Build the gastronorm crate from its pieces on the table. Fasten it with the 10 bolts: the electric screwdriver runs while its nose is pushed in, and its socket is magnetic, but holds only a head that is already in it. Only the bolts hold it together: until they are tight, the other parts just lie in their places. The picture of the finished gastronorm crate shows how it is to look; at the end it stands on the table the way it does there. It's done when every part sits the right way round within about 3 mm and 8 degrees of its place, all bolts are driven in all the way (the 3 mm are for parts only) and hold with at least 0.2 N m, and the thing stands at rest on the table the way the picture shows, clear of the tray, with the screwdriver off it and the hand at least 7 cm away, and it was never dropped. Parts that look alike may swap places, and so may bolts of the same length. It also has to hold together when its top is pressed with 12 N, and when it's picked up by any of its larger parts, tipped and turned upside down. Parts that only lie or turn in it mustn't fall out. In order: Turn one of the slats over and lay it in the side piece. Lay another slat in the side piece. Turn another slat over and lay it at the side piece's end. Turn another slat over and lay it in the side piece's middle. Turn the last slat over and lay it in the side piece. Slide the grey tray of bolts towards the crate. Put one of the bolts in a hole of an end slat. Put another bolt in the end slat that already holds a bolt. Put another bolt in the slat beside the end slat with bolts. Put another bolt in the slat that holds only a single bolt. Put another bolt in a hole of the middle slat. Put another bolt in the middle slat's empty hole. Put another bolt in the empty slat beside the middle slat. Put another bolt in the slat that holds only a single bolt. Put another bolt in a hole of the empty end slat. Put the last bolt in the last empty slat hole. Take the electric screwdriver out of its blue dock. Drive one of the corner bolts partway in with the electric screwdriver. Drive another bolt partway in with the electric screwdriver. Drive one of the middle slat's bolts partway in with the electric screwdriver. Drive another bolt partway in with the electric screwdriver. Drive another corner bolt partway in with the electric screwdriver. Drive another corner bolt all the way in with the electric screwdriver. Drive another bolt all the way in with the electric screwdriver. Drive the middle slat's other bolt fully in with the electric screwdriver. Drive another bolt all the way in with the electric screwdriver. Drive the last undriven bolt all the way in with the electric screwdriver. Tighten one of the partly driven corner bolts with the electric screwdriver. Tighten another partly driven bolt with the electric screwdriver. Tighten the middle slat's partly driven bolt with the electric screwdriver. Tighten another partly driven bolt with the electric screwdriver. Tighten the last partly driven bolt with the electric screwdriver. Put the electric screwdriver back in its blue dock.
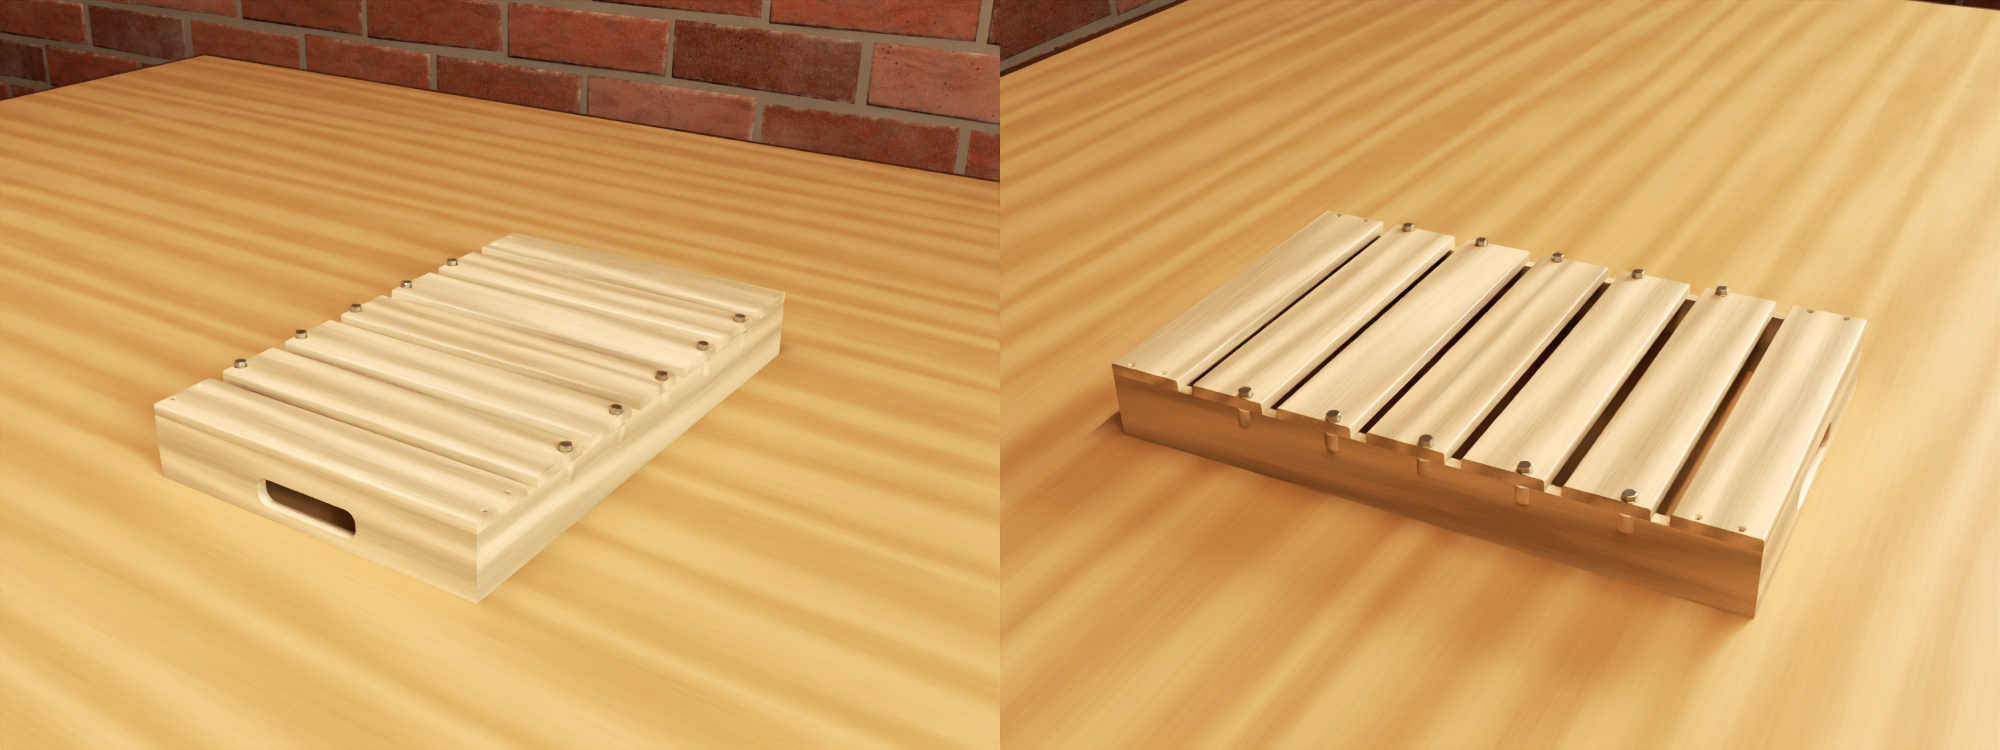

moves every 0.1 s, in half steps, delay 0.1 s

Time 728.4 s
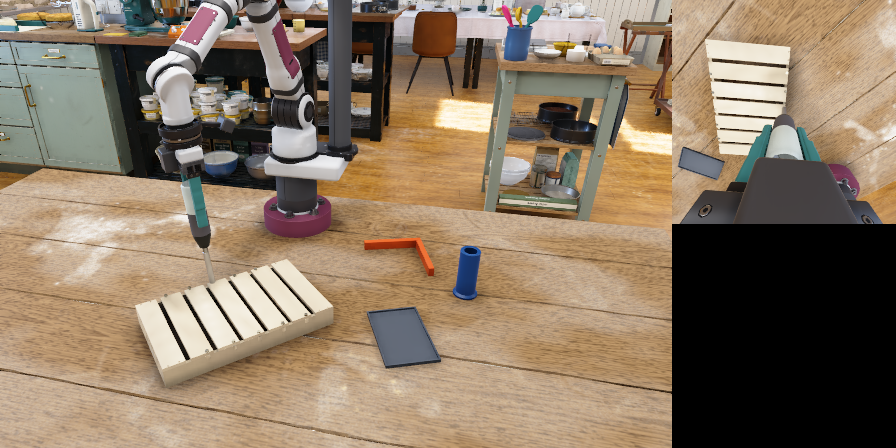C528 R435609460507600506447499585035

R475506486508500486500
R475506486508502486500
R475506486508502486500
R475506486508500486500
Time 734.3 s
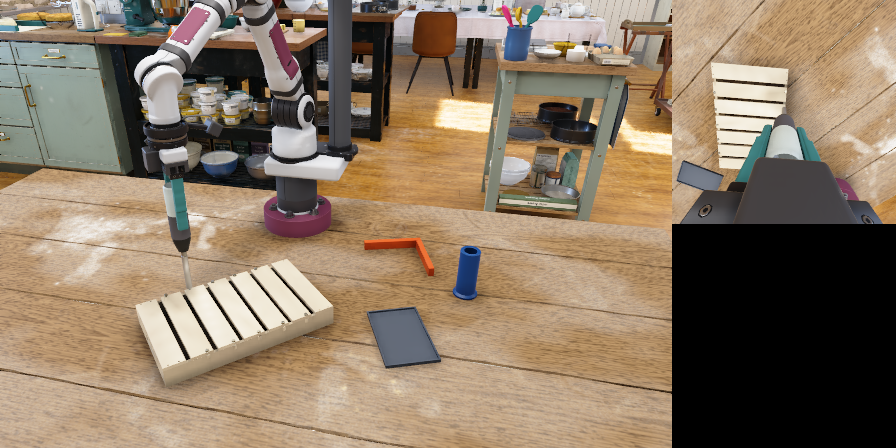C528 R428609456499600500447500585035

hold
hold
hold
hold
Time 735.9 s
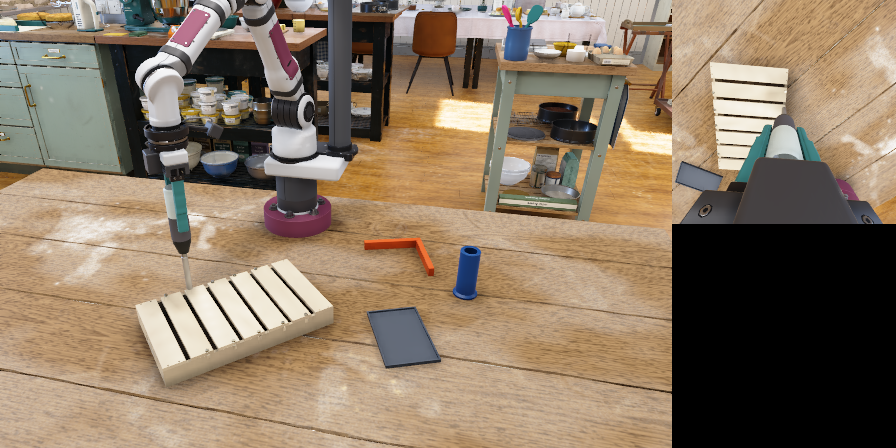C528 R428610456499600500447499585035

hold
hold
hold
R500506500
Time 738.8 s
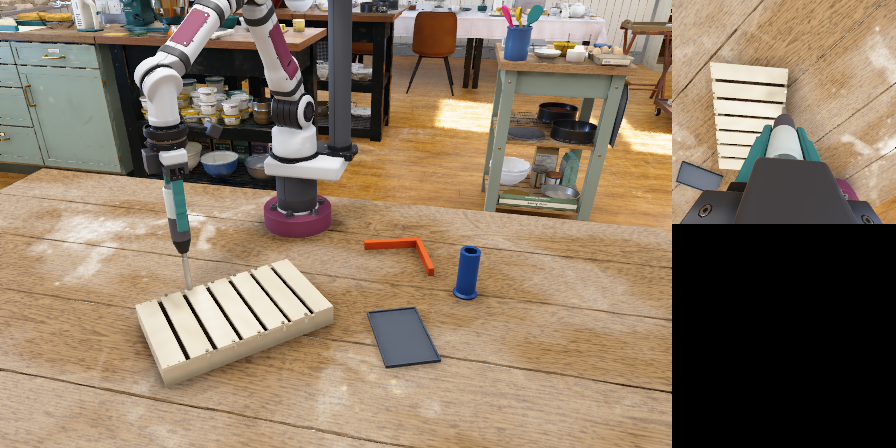C528 R428609456500600500447499585035

hold
hold
hold
hold
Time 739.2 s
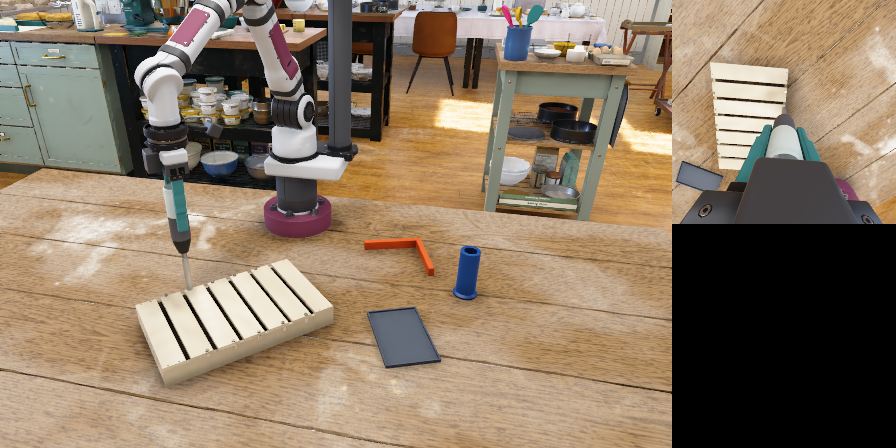C528 R428609456500600500447499585035

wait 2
R496500499501500498500
R491500494501500496500
R485500490506500491500
R479500487507500488500
R477502487507500488500
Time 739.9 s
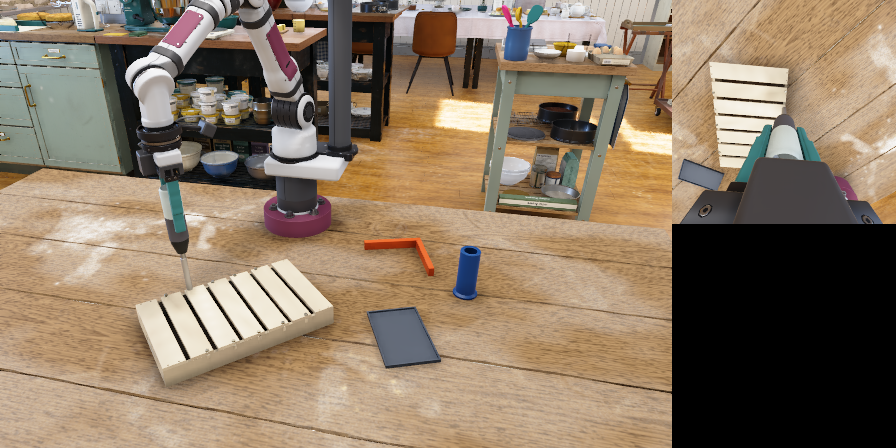C528 R426609455504600503447499585035

R477502487507500488500
R475502486508500486500
R475504488508502484500
R477506487508502484500
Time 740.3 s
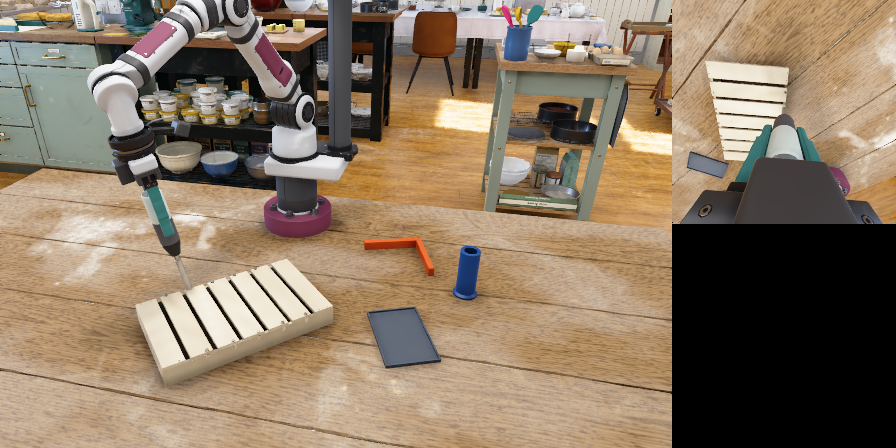C528 R422609452516598511447499585035

R477508487508500484500
R477508487508500484500
R477508487508502484500
R482504486507500488500
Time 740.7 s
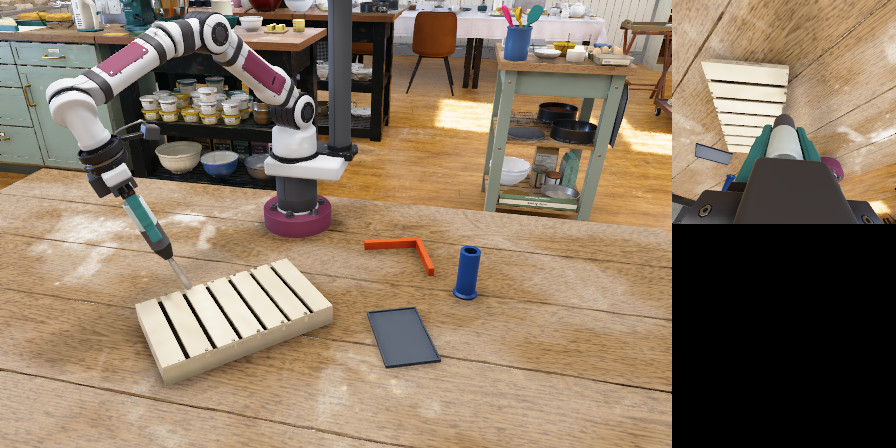C528 R417610450529594518447500585035

R487500490504500491500
R493492495
R500482500497500501500
R506476502493500512500
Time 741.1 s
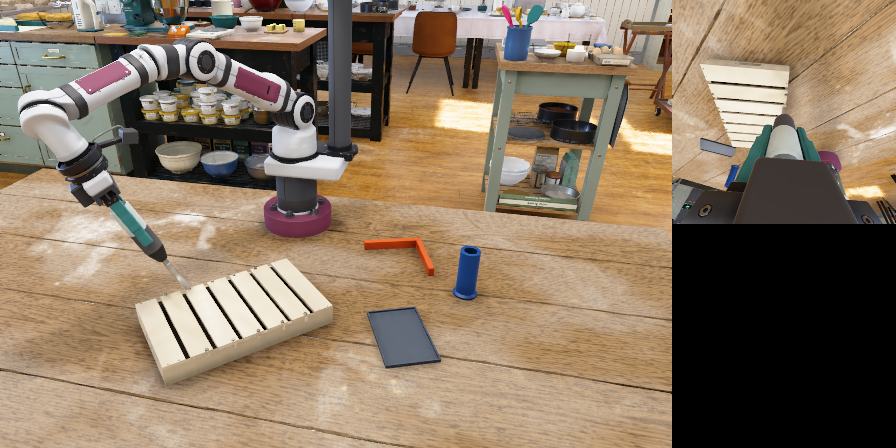C528 R415610448536591522447501585035

R509472504485500526500
R510474506480500535500
R512478507476500538500
R512486507480500535500
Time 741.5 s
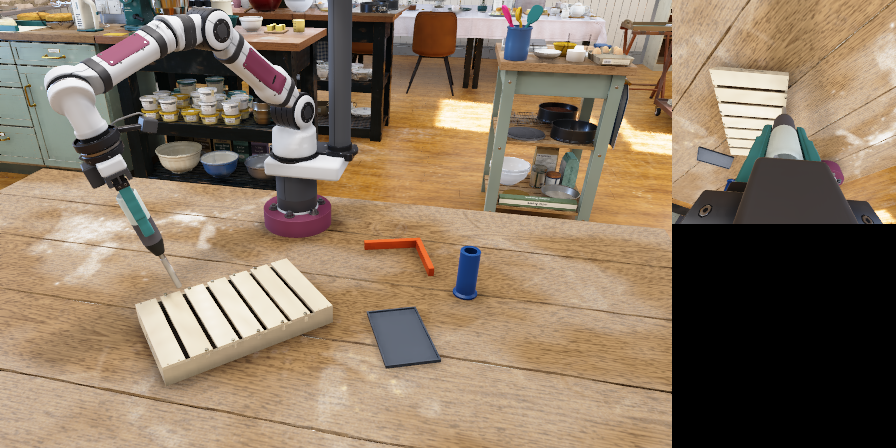C528 R416606449520597512447500585035

R512496507483500526500
R509500506490500515500
R506504502
R502504501
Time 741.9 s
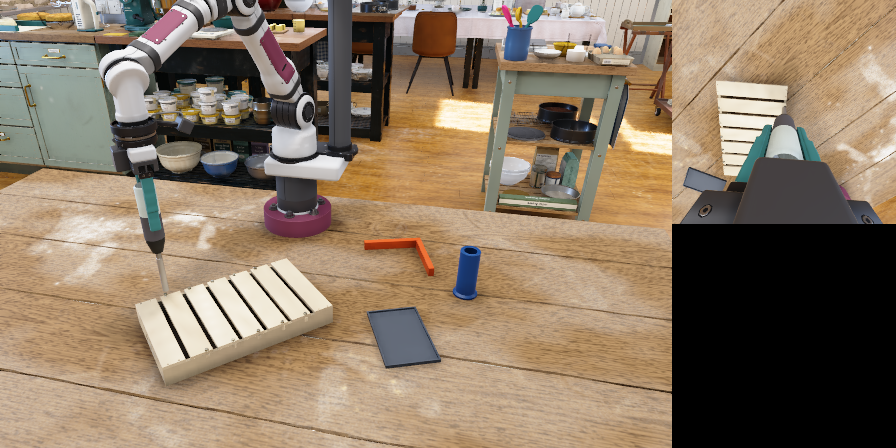C528 R418606450500600500448500585035

R500504500
hold
hold
hold
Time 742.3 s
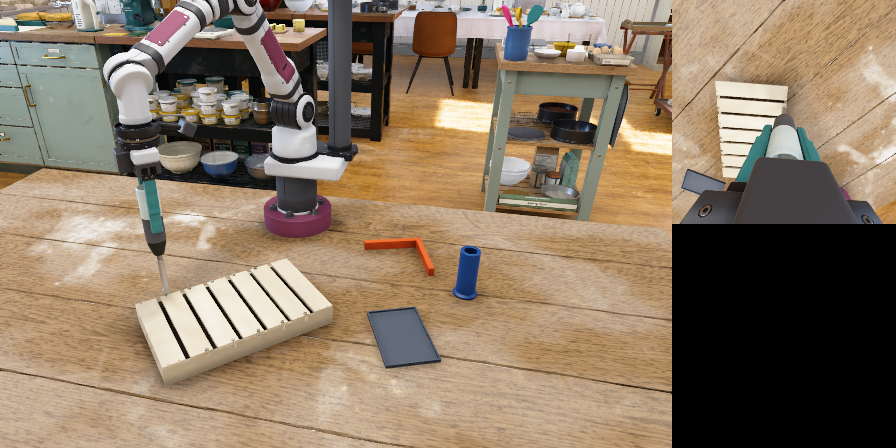C528 R418607450500600500448500585035

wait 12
R500496500499500502500
hold
hold
hold
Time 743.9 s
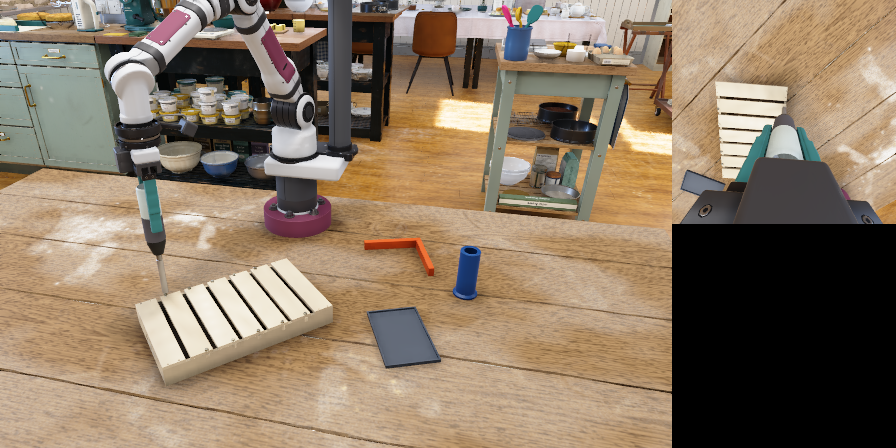C528 R418607450499600500448500585035

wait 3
R498500499
R497500501
R497500501
R497502501
R497504501
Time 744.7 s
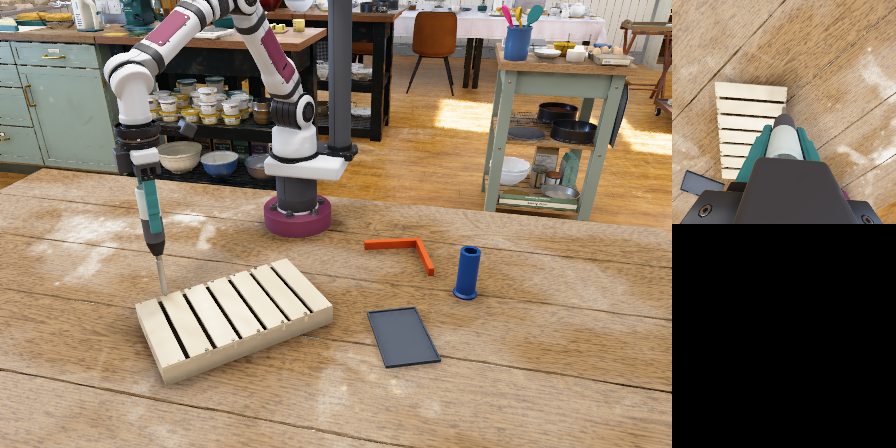C528 R418607450499600500448500585035

R499504502
hold
R501500503
hold
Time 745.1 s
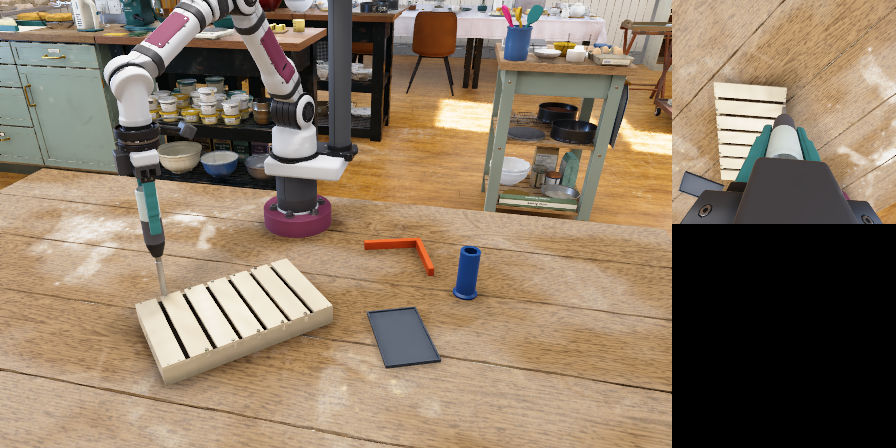C528 R418608450499600500448500585035

R499500502
R498500499
R497500497
R501500496
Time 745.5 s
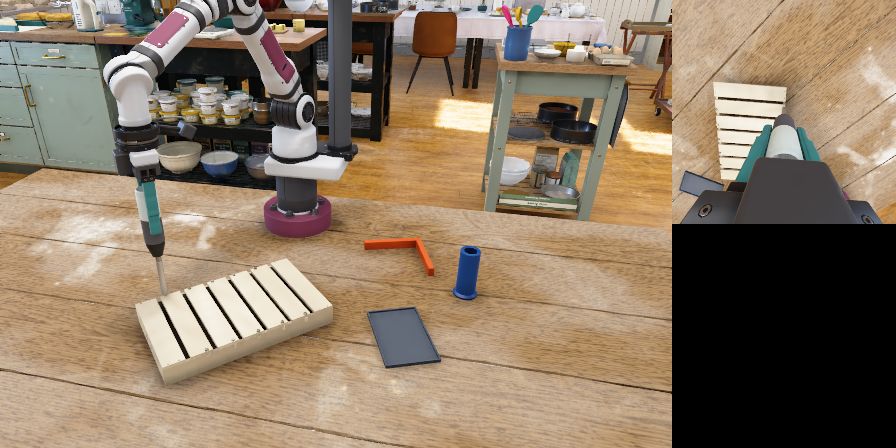C528 R417608451500600500448500585035

R503500497
R503502499
R499504502
R499508502
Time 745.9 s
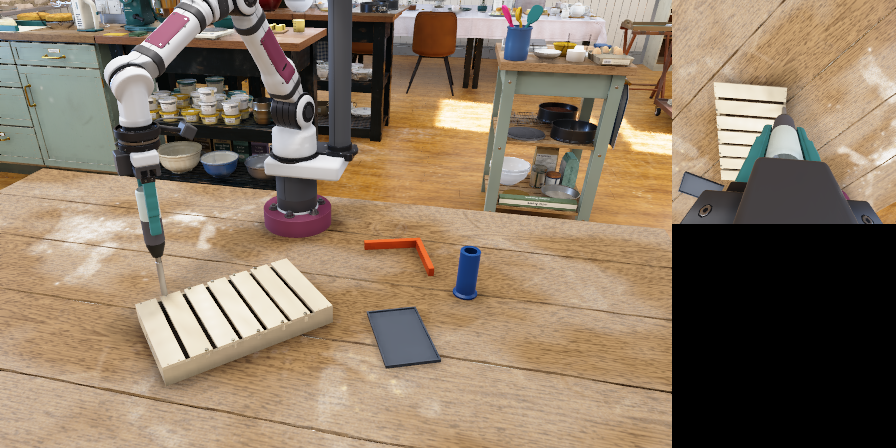C528 R418608450499600500447500585035

R499508502
hold
R500506500
hold
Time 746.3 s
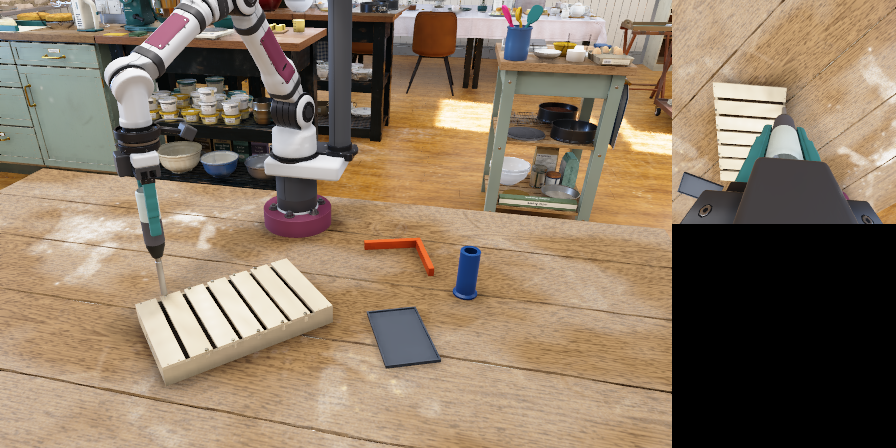C528 R417609450499600500448499585035

hold
hold
hold
hold
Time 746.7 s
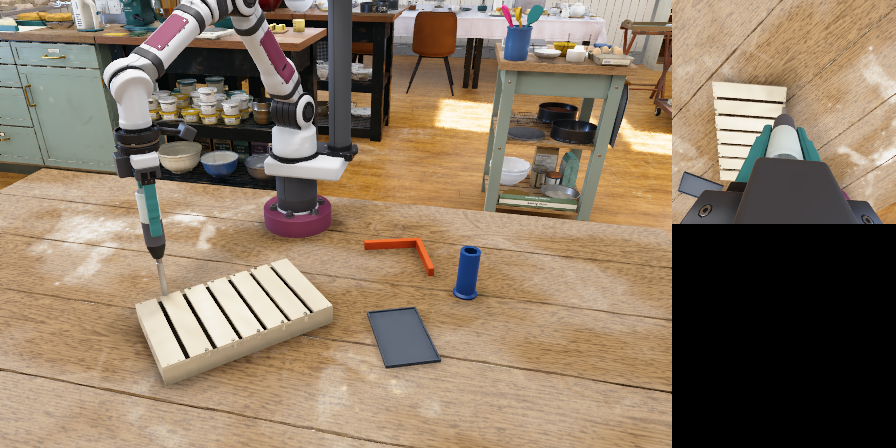C528 R418609450499600500448499585035

hold
hold
hold
hold
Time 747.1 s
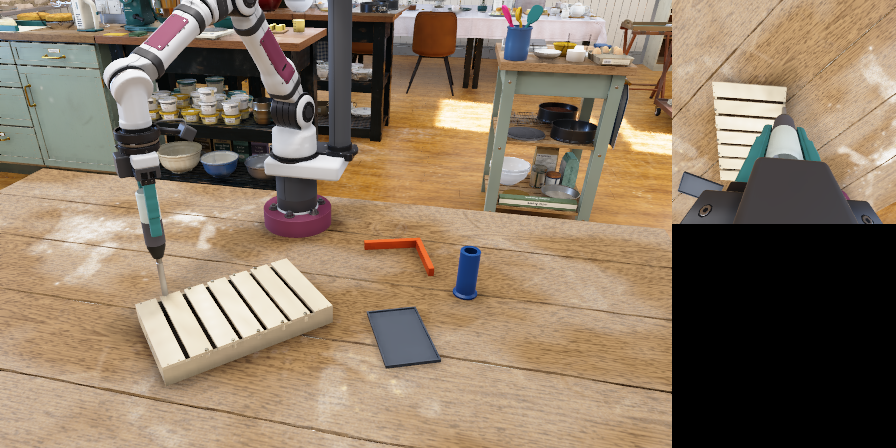C528 R418609450499600500448499585035

R500506500
R500508500
hold
R500506500
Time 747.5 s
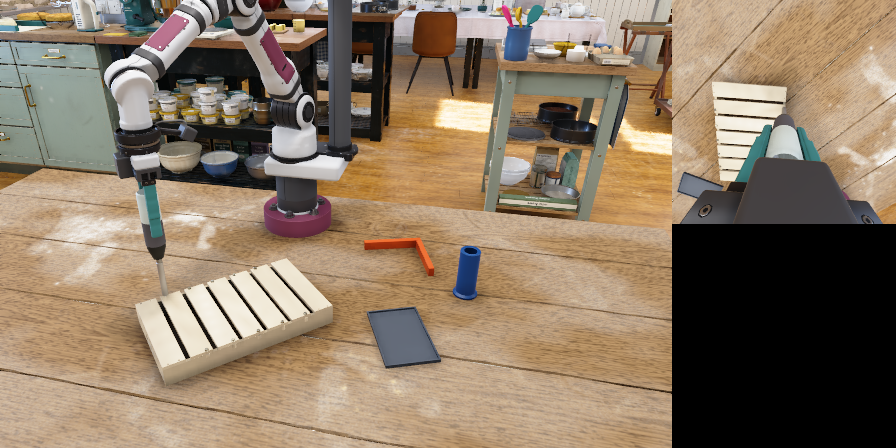C528 R418609450499600500448500585035

hold
hold
R500506500
hold
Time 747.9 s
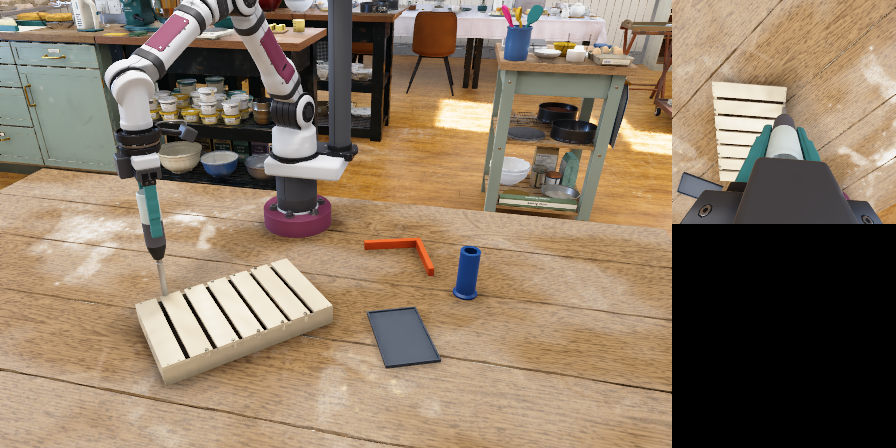C528 R418609451499600500447500585035

hold
hold
hold
R498506499
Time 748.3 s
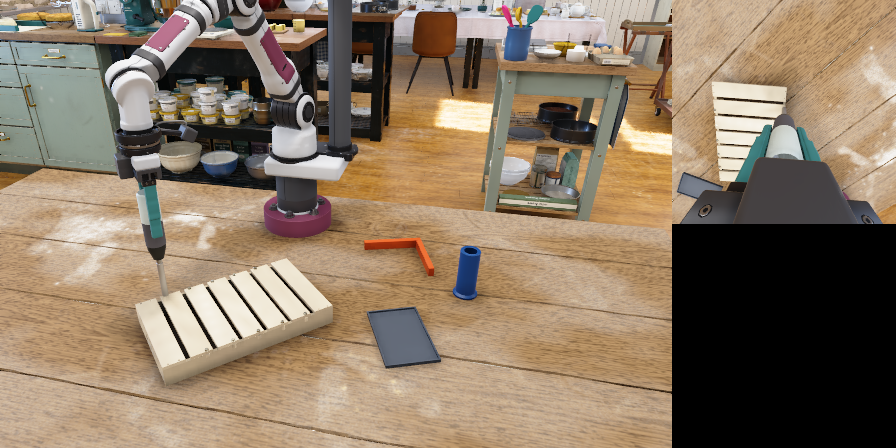C528 R418610451499600500447500585035

hold
R498504499500500500500
hold
R500506500
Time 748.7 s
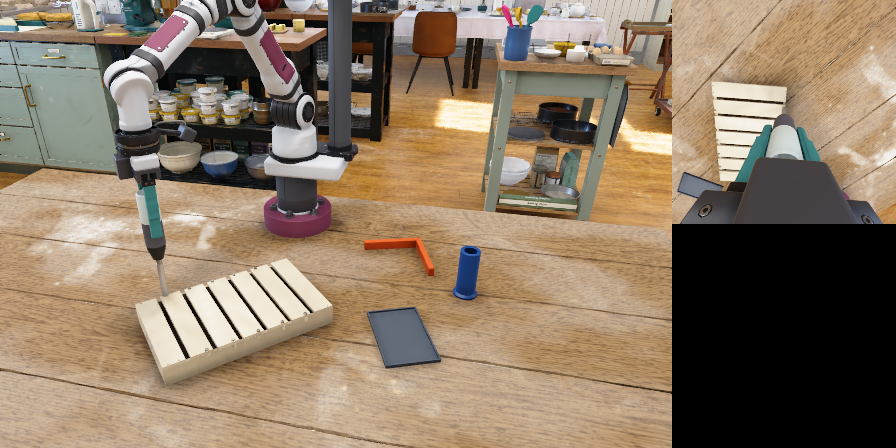C528 R418609450500600500447500585035

hold
hold
hold
R500506500
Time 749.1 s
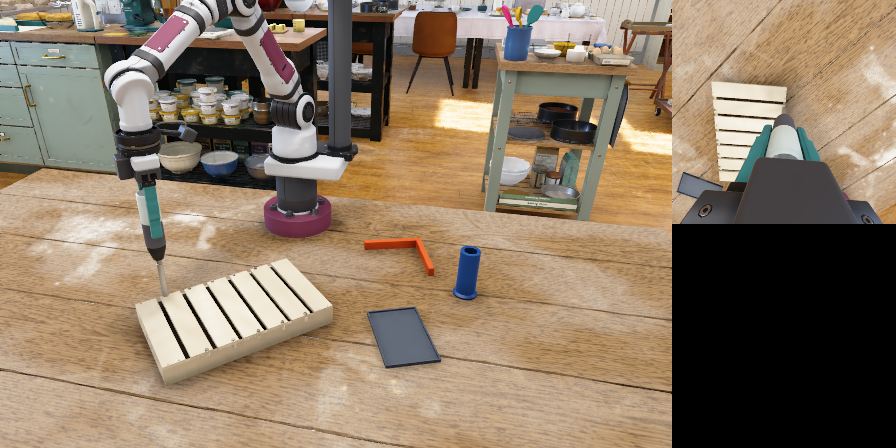C528 R418610450499600500447500585035

hold
hold
hold
hold
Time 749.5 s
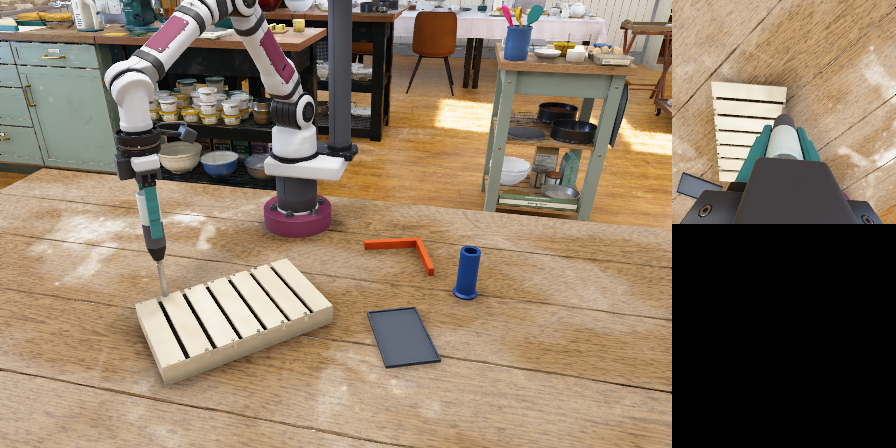C528 R418610450499600500447499585035

R500506500
hold
hold
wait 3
R500500500
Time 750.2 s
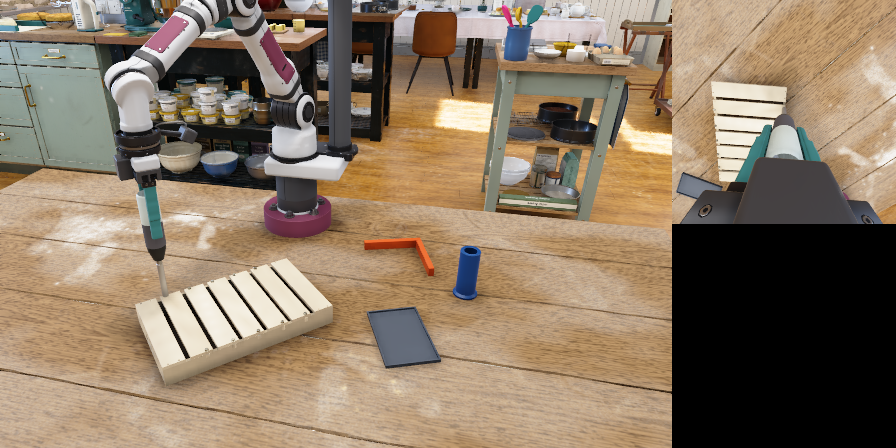C528 R418610450499600500447499585035

R498496499
hold
R500500500
hold
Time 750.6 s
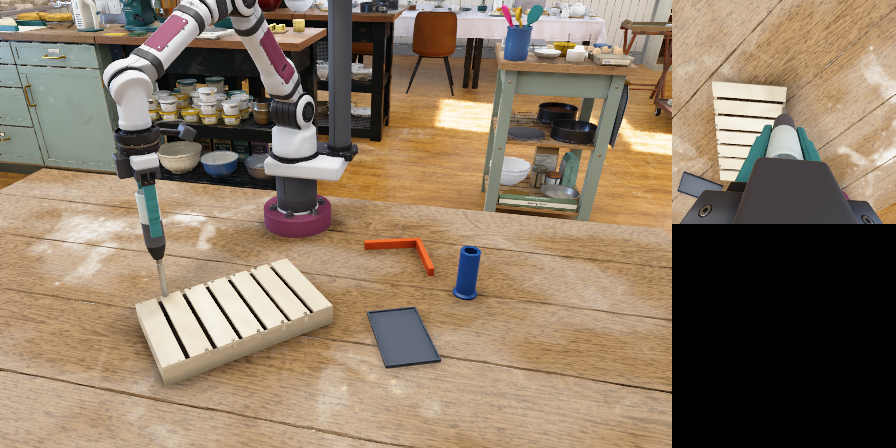C528 R418609450500600500447499585035

hold
hold
hold
hold
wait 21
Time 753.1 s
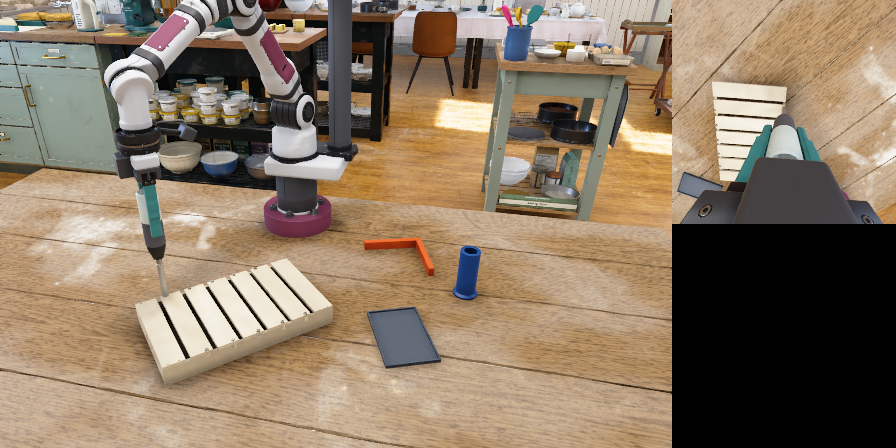C528 R418609450499600500447499585035

hold
hold
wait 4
R498500499
R500500500
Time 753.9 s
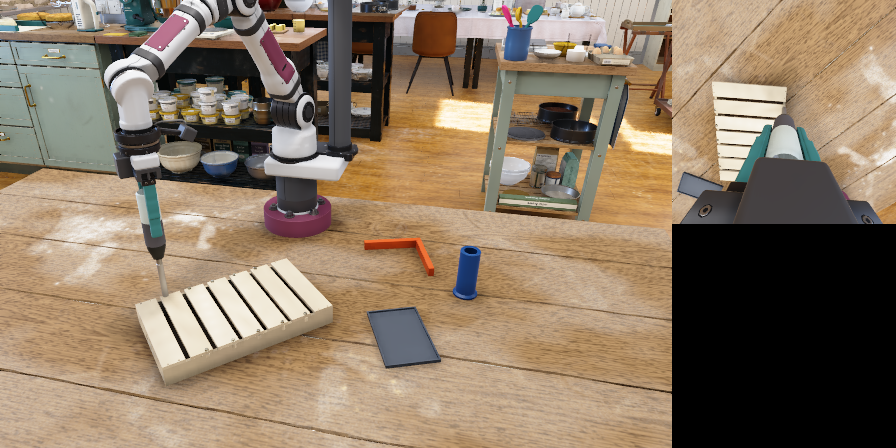C528 R418609450499600500447499585035

R505500504497500503500
R513500510494500509500
R520500510493500512500
R523502511492500514500
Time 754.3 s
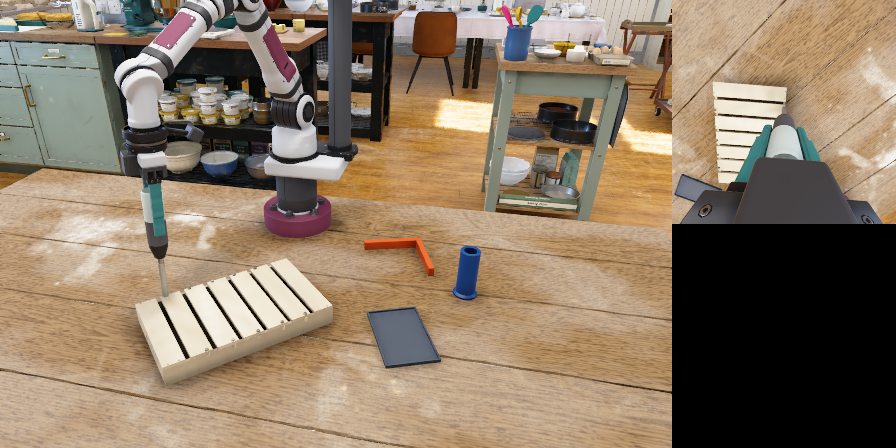C528 R419609452495600497448500585034

R525504512492500514500
R525504512492500514500
R525504514492498514500
R524506516490498513500
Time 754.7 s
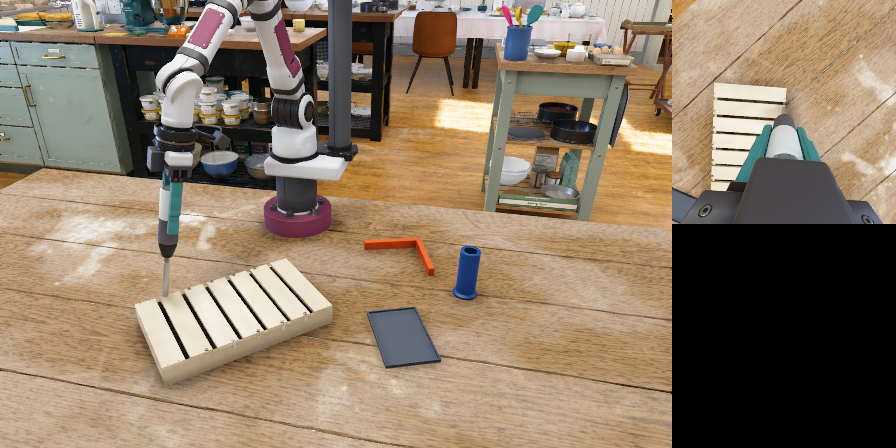C528 R423610454481598490448499585035

R522506515492500514500
R523506513493500512500
R523506513494500510500
R521506513494500510500
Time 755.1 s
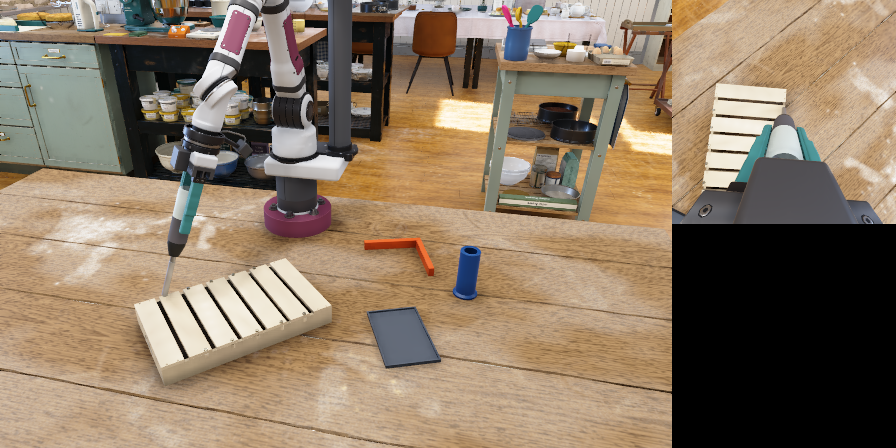C528 R427612456468593483448498585035

R516502508493500508500
R515494506494500504500
R518478503499500502500
R529464503503500497500
